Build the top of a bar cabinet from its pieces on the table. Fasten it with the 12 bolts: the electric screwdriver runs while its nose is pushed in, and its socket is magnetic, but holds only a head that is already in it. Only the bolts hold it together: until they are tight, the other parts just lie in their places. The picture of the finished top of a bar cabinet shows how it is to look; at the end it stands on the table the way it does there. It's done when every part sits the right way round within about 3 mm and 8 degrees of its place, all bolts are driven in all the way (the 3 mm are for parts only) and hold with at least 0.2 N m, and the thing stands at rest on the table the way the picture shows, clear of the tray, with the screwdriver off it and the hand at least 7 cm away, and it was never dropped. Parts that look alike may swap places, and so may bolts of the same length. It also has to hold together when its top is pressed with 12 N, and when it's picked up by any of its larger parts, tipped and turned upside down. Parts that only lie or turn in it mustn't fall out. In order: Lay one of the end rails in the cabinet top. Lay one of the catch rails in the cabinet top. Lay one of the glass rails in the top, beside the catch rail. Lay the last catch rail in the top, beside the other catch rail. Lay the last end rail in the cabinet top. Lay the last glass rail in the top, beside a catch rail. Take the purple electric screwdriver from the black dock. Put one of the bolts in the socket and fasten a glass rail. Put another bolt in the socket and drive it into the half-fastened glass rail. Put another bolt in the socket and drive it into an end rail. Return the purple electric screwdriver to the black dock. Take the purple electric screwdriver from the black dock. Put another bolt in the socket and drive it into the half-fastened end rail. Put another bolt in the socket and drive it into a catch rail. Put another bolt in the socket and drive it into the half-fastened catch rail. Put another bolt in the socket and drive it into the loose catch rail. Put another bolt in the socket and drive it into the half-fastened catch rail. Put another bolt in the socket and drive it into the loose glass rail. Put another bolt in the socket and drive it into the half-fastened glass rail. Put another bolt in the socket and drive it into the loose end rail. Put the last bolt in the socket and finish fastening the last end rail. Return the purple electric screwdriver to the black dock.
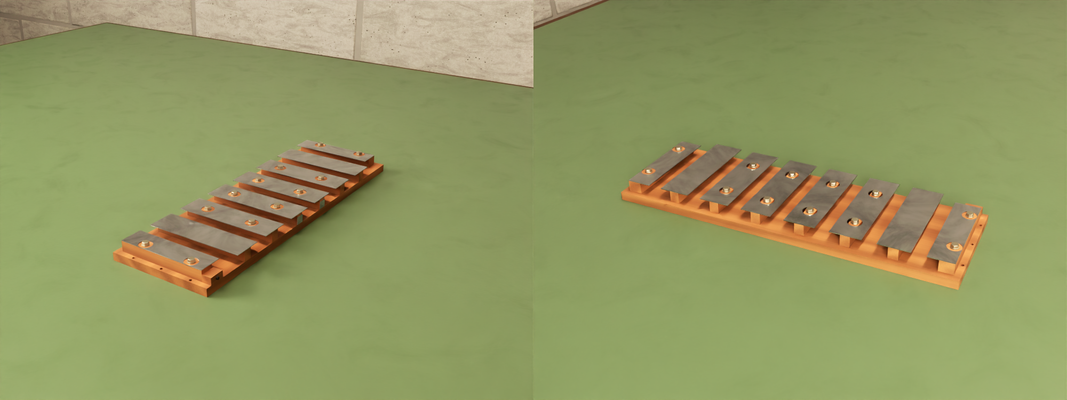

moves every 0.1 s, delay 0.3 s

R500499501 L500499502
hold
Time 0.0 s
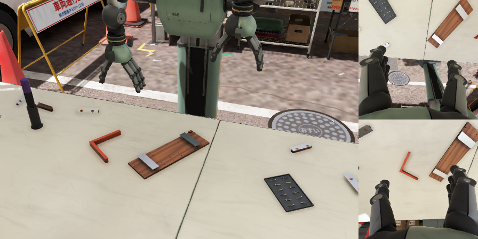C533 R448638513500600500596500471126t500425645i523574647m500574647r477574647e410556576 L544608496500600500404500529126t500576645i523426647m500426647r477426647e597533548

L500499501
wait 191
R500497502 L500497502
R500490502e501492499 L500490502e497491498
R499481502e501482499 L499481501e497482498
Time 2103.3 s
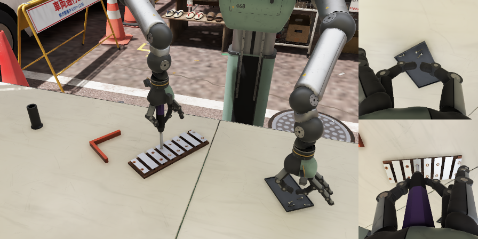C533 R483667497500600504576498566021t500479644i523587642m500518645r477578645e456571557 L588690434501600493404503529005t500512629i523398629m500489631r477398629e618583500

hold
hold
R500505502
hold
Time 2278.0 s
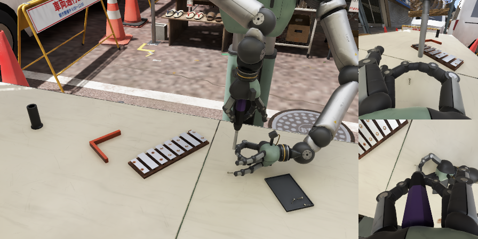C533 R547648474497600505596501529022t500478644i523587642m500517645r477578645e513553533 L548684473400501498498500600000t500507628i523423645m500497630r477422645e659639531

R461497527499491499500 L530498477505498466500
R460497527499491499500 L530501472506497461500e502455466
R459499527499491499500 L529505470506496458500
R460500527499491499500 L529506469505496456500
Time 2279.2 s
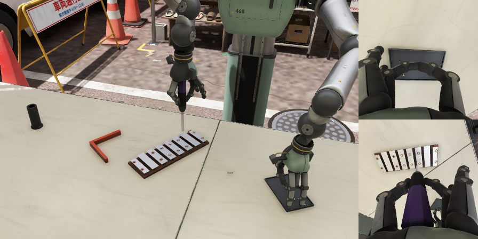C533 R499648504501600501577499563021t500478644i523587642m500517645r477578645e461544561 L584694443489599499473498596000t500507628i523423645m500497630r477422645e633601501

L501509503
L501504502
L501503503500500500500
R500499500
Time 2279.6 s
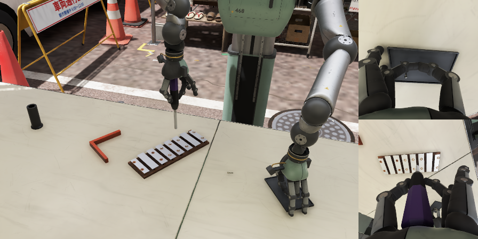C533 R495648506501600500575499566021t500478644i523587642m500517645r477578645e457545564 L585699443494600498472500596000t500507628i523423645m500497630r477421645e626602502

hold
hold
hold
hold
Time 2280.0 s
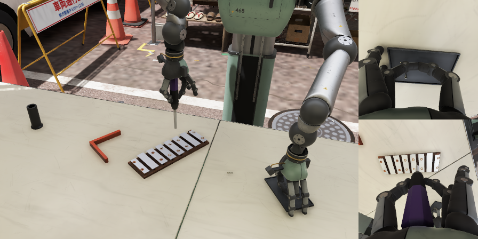C533 R495648506501600500575499566021t500478644i523587642m500517645r477578645e458545564 L585699443495600497472501596000t500507628i523423645m500497630r477421645e626602502

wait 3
L501503502
L500504502
L501499502500500500500
L501499503501501501500
hold
hold
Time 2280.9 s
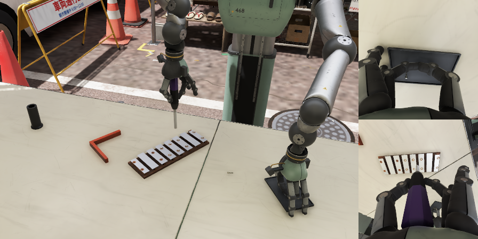C533 R495648507501600500575499566021t500478644i523587642m500517645r477578645e458545564 L585700442496600496472502596000t500507628i523423645m500497630r477422645e627602502

L500499503501500501500
L500500502
hold
hold
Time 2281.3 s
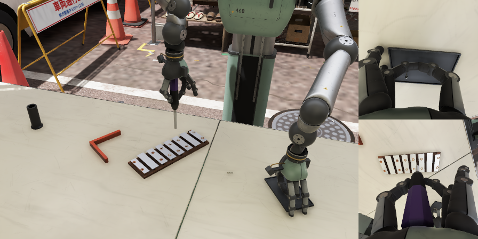C533 R495648506501600500575499566021t500478644i523587642m500517645r477578645e458545564 L585699443495600497473502596000t500507628i523423645m500497630r477422645e627602502

L501500503
hold
L500500503i500497499m500504498r500498499
L500500503502501501500t500501499i500488494m500499499r500493496
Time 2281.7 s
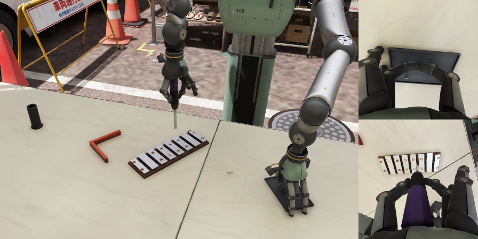C533 R495648506501600500575499566021t500478644i523587642m500517645r477578645e458545564 L585699442495600497472502596000t500507628i523423645m500497630r477422645e626602502

Lt500504500i500480489m500494500r500483490
Lt500505501i500483489m500493501r500486492
L501499503500500501500t500504501i500487490r500486490
Li500495495r500489491
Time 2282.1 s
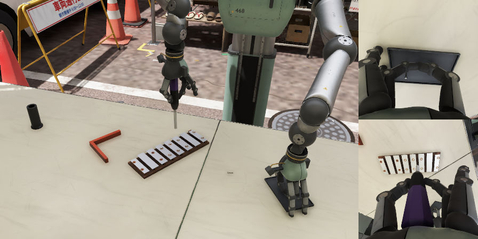C533 R495648506501600500575499566021t500478644i523587642m500517645r477578645e458545564 L585699443495600498473500596000t500508628i523415642m500496630r477418643e625602502

L501498502i500496496
Lr500496497
L500497502r500498499
L501495502
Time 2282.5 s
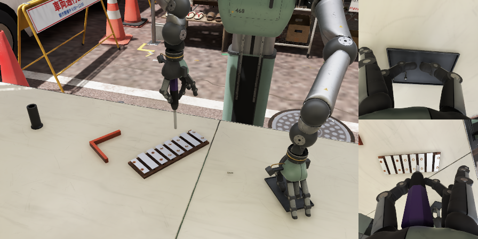C533 R495648506501600500575499566021t500478644i523587642m500517645r477578645e458545564 L585700443494600498473500596005t500512629i523403634m500490631r477400631e626602502

L501490502
L501484501
L501480501
L501480502
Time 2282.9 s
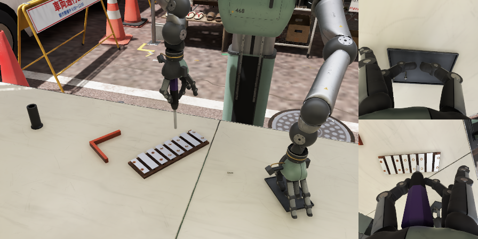C533 R495648506501600500575499566021t500478644i523587642m500517645r477578645e458545564 L585698443494600498473500596005t500512629i523404635m500490631r477397629e627601502

L501484503
L501488503
L501493503
hold
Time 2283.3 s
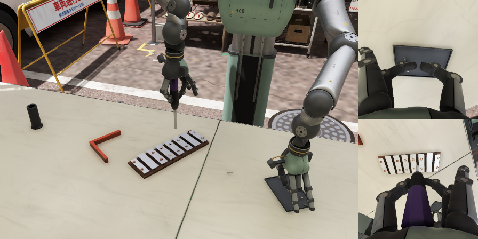C533 R495648506501600500575499566021t500478644i523587642m500517645r477578645e458545564 L585691442494600498473500596005t500512629i523404635m500490631r477397629e630598501

hold
hold
hold
hold
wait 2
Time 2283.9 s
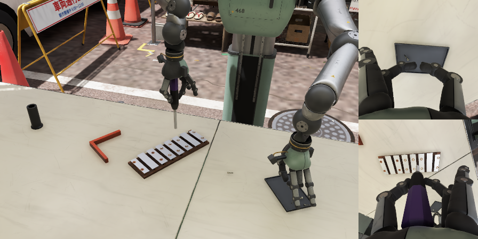C533 R495648506501600500575499566021t500478644i523587642m500517645r477578645e458545564 L585688443494600498473500596005t500512629i523404635m500490631r477397629e631598501

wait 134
L500498502
L497497505500501500500
L492496509
L484496514500502499500
L476496519500504499500
L469495525501505499500
L466495528501506498500
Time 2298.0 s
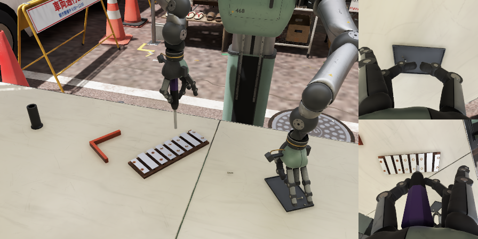C533 R495648506501600500575499566021t500478644i523587642m500517645r477578645e458545564 L581687446495600499475500597005t500512629i523404635m500490631r477397629e630598501

L464496530500507498500e475495502
L466497529500506499500
L466498528501506499500
L469501525501506499500e469498506
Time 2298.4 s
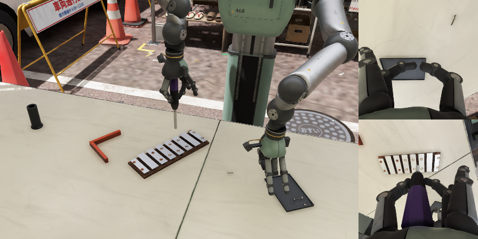C533 R495648506501600500575499566021t500478644i523587642m500517645r477578645e458545564 L568686455497600500482500598005t500512629i523404635m500490631r477397629e625598501

L473503521501505499500
L479504516500503499500
L488506511500502500500
L495505507
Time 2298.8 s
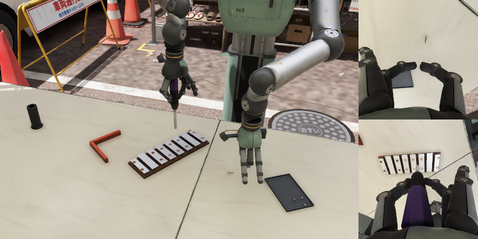C533 R495648506501600500575499566021t500478644i523587642m500517645r477578645e458545564 L551687467499600501492499600005t500512629i523404635m500490631r477397629e612597503

hold
L501500502500500500500
L501499501
hold
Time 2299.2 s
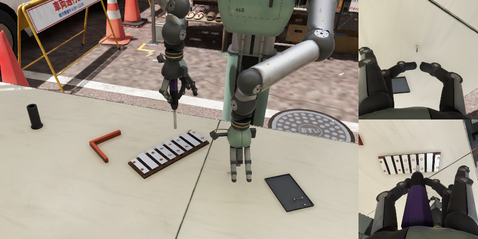C533 R495648506501600500575499566021t500478644i523587642m500517645r477578645e458545563 L548689470499600501494499600005t500512629i523404635m500490631r477397629e609598505

hold
L502499501
hold
hold
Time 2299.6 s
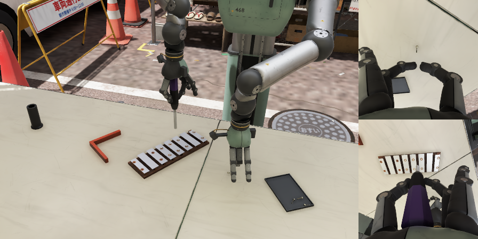C533 R495648506501600500575499566021t500478644i523587642m500517645r477578645e458545564 L547689470499600501494499600005t500512629i523404635m500490631r477397629e608598505

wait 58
L501500501
L500504500500500501500
L499509500500500502500
L499515499499500502500
L498518498499500503500
L498519498499500503500
L499516499499500502500
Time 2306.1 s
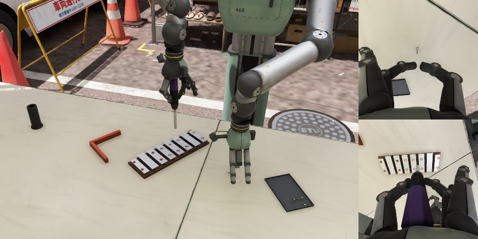C533 R495648506501600500575499566021t500478644i523587642m500517645r477578645e458545564 L547692469498600501494499600005t500512629i523404635m500490631r477397629e607600506

L499511500499500502500
L500506501
L502504501
L502503501
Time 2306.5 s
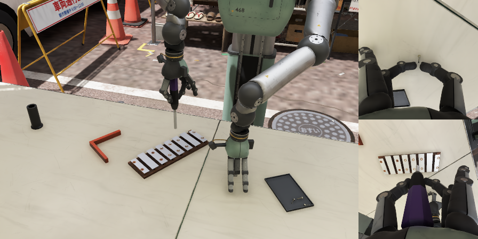C533 R495648506501600500575499566021t500478644i523587642m500517645r477578645e458545564 L545700468495600500494500600005t500512629i523404635m500490631r477397629e606604507

L501502501
L501501501i500495496
Li500494495
hold
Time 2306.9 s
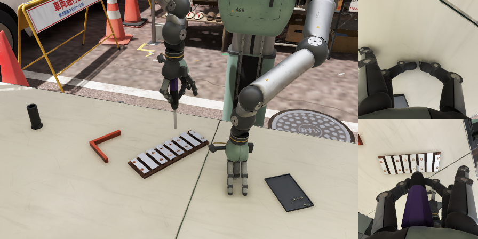C533 R495648506501600500575499566021t500478644i523587642m500517645r477578645e458545564 L545702468494600500494500600005t500512629i523403634m500490631r477397629e606605508

Lt500498500i500496496m500503500
L502500501t500495500i500499499m500505500
hold
Lt500496500m500505500
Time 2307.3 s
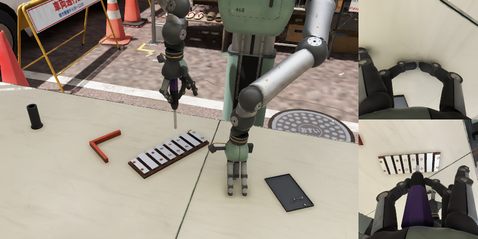C533 R495648506501600500575499566021t500478644i523587642m500517645r477578645e458545563 L545702468494600499494500600005t500512629i523398630m500490630r477397629e606605508

L502499501t500501500m500501500
Lt500499499i500499499m500503498r500501501
L502498502t500498498i500502502m500504497r500504504
L502495502t500497498i500504503r500506505
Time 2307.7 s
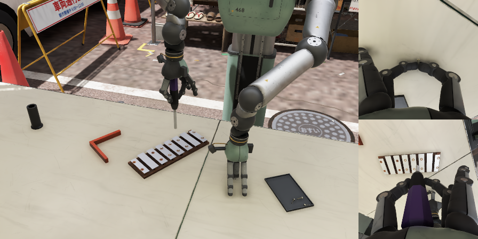C533 R495648506501600500575499566021t500478644i523587642m500517645r477578645e458545563 L545702468494600500494500600000t500509629i523399631m500494631r477397629e606605508

L501492501i500504504m500505497r500506505
L500488501t500497498i500505504r500506505
L501486502t500496498i500506505m500506497r500506505
L502486502r500506505
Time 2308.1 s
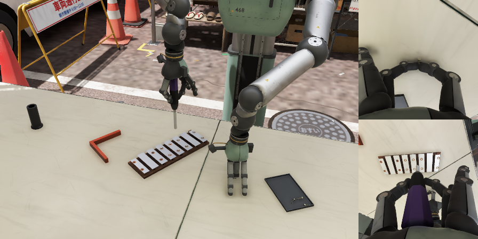C533 R495648506501600500575499566021t500478644i523587642m500517645r477578645e458545564 L545702468494600500494500600000t500509628i523401633m500494630r477400632e607605507

L502489501i500504503
L501494501i500503502m500507496r500503502
Lr500502502
Lr500503502
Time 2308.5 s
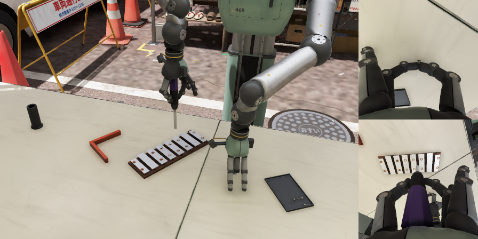C533 R495648506501600500575499566021t500478644i523587642m500517645r477578645e458545564 L545697468494600499494500600000t500509628i523408638m500494630r477407637e608603506

Li500502501r500502501
hold
Li500503501
Li500503502
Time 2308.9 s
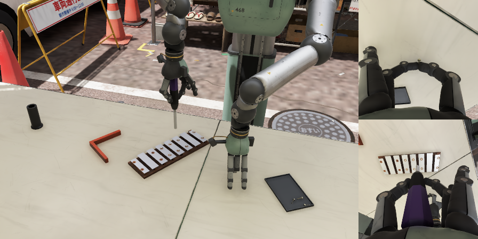C533 R495648506501600500575499566021t500478644i523587642m500517645r477578645e458545564 L545696468494600500494500600000t500508628i523411640m500495630r477412641e608602506

Li500504502
Li500504502m500506497r500495497
Lt500497499i500501500m500504498r500493495
Lr500492495
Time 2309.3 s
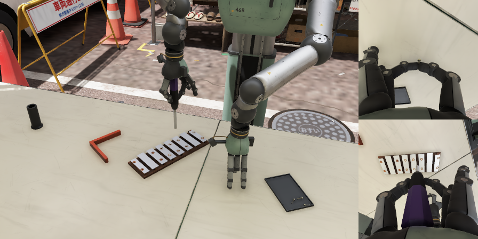C533 R495648506501600500575499566021t500478644i523587642m500517645r477578645e458545564 L545696468494600500494500600000t500508628i523414641m500495630r477416643e608602506

Li500497498r500493495
Li500497498m500505497
Lt500497498i500497498
Lr500496497
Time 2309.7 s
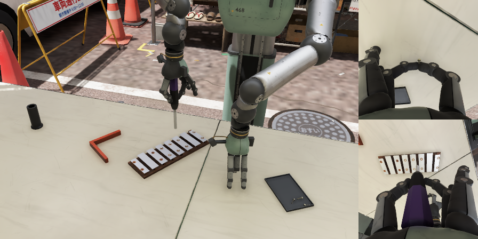C533 R495648506501600500575499566021t500478644i523587642m500517645r477578645e458545564 L545696468494600500494500600000t500508629i523416642m500495630r477412640e608602506

Li500498499
hold
Lr500496497
hold
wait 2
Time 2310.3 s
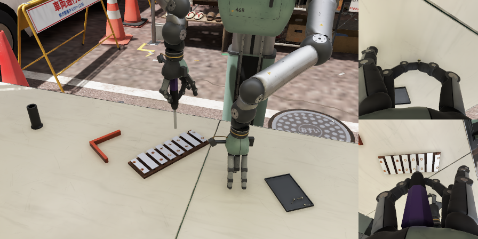C533 R495648506501600500575499566021t500478644i523587642m500517645r477578645e458545564 L545696468494600500494500600000t500508629i523412640m500495630r477409638e608602506

hold
hold
hold
hold
hold
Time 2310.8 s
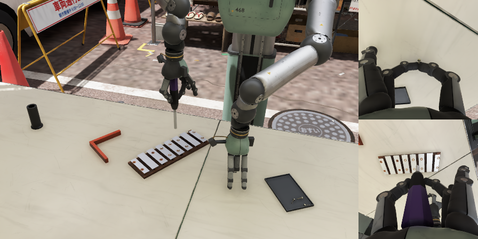C533 R495648506501600500575499566021t500478644i523587642m500517645r477578645e458545564 L545696468494600500494500600000t500508628i523412640m500495630r477408638e608602506

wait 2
Li500501501r500498498
hold
Li500502501
Lr500497498
Rm500466480
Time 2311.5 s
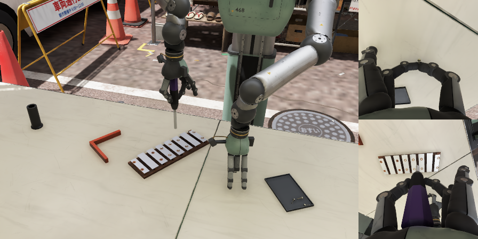C533 R495648506501600500575499566021t500478644i523587642m500517645r477578645e458545564 L545696468494600500494500600000t500508628i523412640m500495630r477409639e608602506

hold
hold
hold
hold
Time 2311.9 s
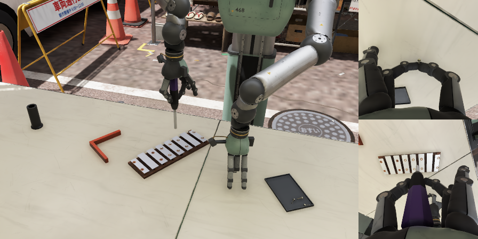C533 R495648506501600500575499566021t500478644i523587642m500517645r477578645e458545564 L545696468494600500494500600000t500508628i523414641m500495630r477408638e608602506

Li500501500
hold
hold
hold
hold
Rm500466481
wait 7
R502498500 L502498501m500505497
R505498498500499500500 L502493502500500503500t500497498i500502502r500502501
R510497496500498500500 L502489503500500507500i500503502r500503502
R516495492501497501500 L504487503500500517500i500505503
R520494488501496501500 L505487505501501527500i500505502r500504503
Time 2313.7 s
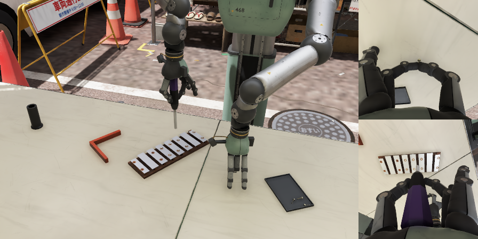C533 R495648506501600500575499566021t500478644i523587642m500517645r477578645e458545563 L545695468493600500494500600000t500508628i523415641m500495630r477407637e610602505

R524494486501496501500 L507489506501501537500i500504502
R525494487501496501500 L506490507500501544500r500502501
R526494485500495501500 L506491508499501549500i500499500r500498499
R527495483500494500500 L505491508499501554500i500497498r500496497
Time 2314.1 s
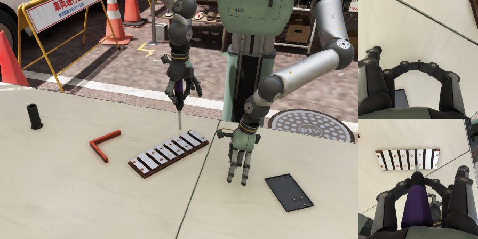C533 R501647502501600501572499569021t500478644i523587642m500517645r477578645e463544558 L545690469470595500494499600000t500508628i523420644m500495630r477410639e630607504

R528495483501494500500 L505494507498500552500i500496498
R527494483501494501500 L505496505498499545500i500496498
R527492483501494501500e535497482 L503499505499499535500r500495497
R528492483501494500500 L501499504499500524500i500498499
